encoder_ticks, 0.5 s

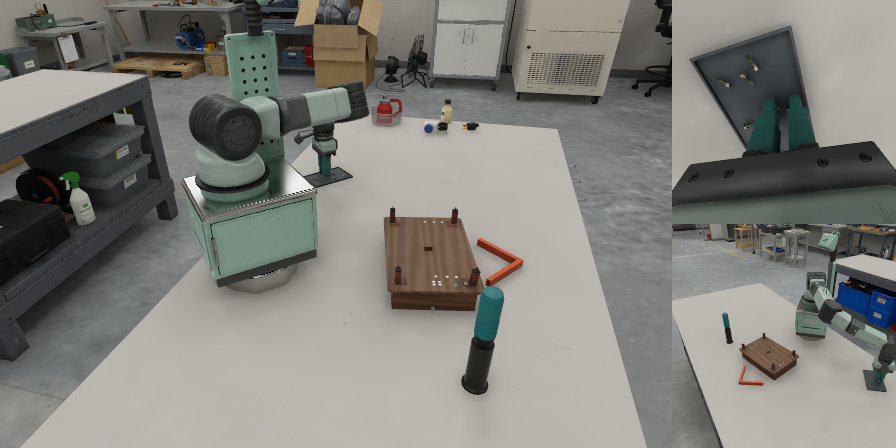R joints -102 93 69 72 -86 69 85, -410 390 16, 0 0 -100, -100 2 0, 15. Camera 920 -245 697, -76 39 -52, 46 89 -2
888,3103,2838,2869,1067,2838,3014,15

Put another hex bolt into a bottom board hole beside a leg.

925,3066,2861,2930,1076,2864,3081,0
